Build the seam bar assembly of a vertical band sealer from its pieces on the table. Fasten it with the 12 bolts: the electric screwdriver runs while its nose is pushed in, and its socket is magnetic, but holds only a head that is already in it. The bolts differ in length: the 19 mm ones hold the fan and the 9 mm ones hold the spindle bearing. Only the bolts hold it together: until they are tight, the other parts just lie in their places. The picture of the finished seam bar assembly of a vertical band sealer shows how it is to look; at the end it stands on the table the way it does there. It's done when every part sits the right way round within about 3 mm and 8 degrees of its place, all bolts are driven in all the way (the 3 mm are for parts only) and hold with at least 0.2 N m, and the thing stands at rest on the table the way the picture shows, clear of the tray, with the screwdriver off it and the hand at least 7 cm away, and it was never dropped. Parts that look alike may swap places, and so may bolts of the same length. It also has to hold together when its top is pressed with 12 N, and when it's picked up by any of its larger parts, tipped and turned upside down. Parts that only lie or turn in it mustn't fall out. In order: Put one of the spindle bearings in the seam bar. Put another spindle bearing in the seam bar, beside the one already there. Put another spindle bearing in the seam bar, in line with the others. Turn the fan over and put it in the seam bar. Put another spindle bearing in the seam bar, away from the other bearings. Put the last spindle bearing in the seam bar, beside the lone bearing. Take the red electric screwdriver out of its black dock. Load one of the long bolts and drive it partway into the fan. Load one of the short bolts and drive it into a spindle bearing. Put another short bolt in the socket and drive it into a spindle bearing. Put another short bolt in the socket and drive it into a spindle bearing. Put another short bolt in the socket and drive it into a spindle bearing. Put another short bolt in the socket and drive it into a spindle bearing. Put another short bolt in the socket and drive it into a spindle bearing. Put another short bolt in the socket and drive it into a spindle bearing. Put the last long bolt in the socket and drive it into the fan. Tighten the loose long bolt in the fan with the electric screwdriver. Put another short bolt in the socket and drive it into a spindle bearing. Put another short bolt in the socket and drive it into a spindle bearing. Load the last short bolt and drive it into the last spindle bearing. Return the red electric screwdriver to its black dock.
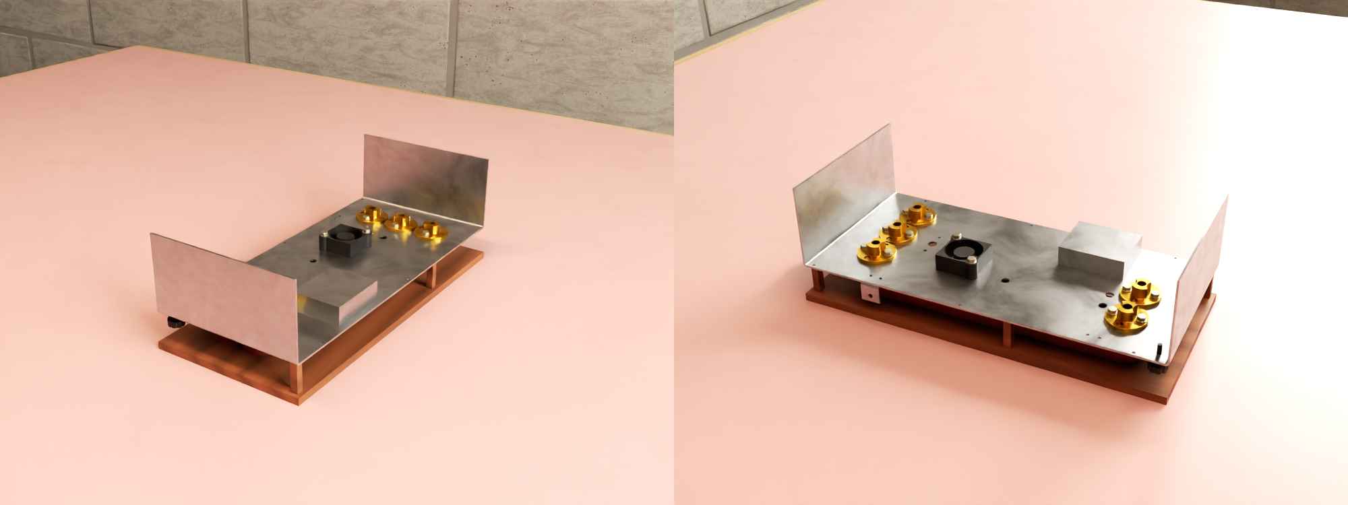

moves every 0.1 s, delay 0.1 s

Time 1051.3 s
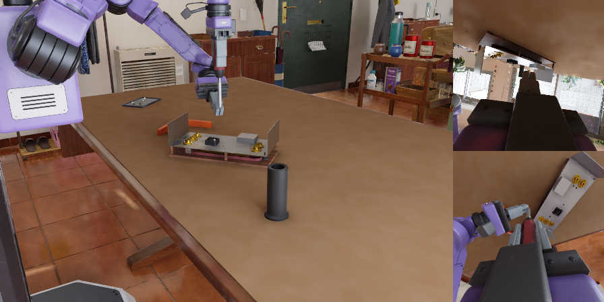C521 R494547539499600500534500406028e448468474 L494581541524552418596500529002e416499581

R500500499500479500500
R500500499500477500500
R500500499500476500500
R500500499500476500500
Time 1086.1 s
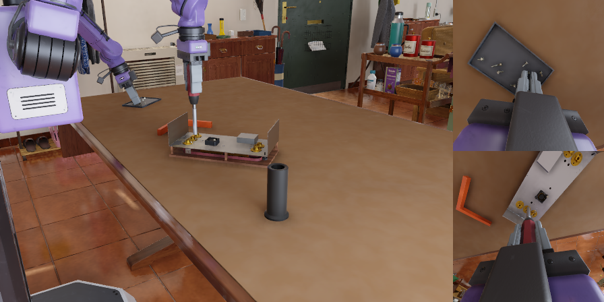C521 R478560514499600500545500411028e436457460 L408600648537593503511499401007e344488607

hold
hold
L499500499
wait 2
L499500499
L499500499500500500503
L499500500500500500503
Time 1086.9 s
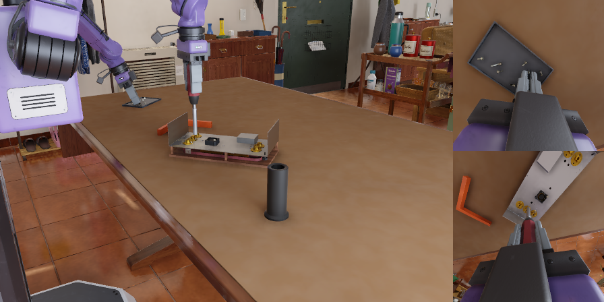C521 R478560514499600500545500411028e436457460 L407600648537593503511499401010e344488607

L500500500500500500497
L500500500500500500490
hold
hold
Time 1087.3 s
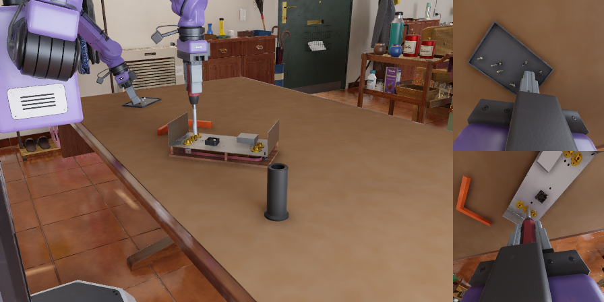C521 R478560514499600500545500411028e436457460 L407600648537593503511499401000e344488607

hold
hold
hold
hold
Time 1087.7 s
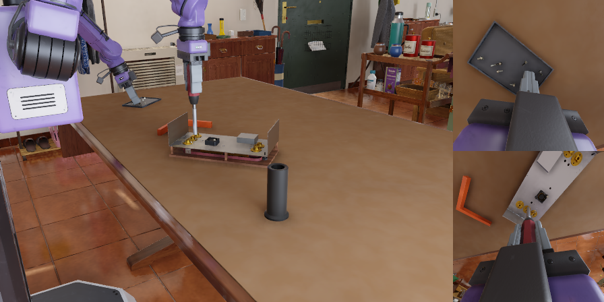C521 R478560514499600500545500411028e436457460 L407600648537593503511499401000e344488607

hold
hold
hold
hold
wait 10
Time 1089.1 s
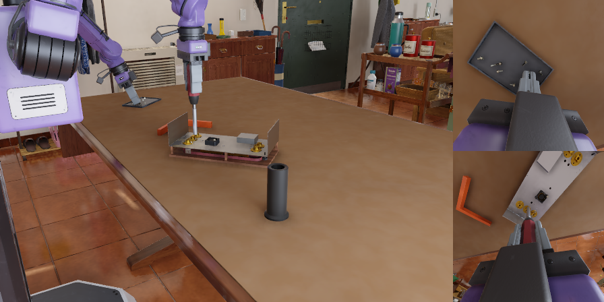C521 R478560514499600500545500411028e436457460 L407600648537593503511499401002e344488607

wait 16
R501497502
R504495505500501500500 L500498500
R510489511500503500500 L500494500
R517483518500505500500 L500490500
R523476526500507500500 L502487498500498501500
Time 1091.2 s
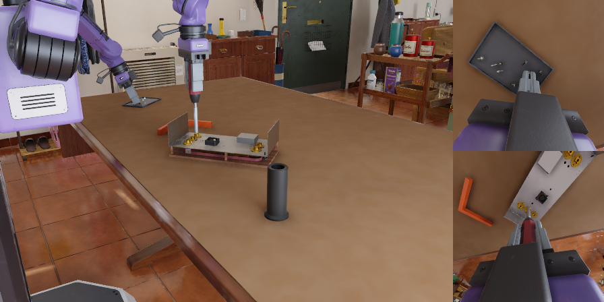C521 R479558516499600500544500410028e437458461 L407599648537593503511499401002e344487606

R529471533500508500500 L506486493499496503500
R531470536500509500500e522514515 L512486485499492506500
R532472535501508500500 L520488476498488510500
R528478529501507499500 L528491465497483513500
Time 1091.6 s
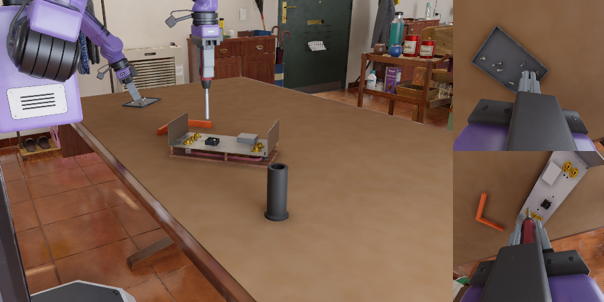C521 R488549527499600499536500407028e442462467 L409595646534594505517499401002e351480603

R523485521501506499500 L534494456495479516500
R515491514 L537496450493476518500
R508497508 L539497447492475518500
R503499504500501500500 L540497445490474518500
